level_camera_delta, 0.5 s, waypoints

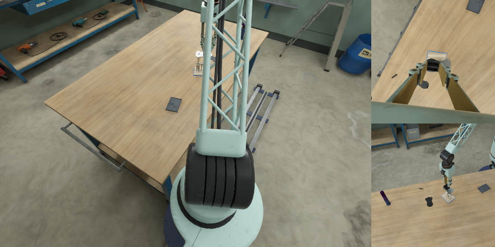R 145 612 1060, 0 100 0, -100 0 9, 41. Base. Camera 825, 0 81 58, 100 0 0

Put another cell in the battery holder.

R500504500500500502491 B500500500
